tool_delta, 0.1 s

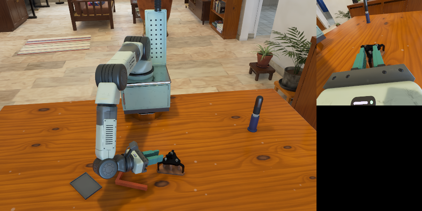R -11 718 731, 84 25 49, 51 -2 -86, 23. Camera 817, -1 55 84, 100 1 0

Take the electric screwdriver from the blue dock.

R514500499500500500536
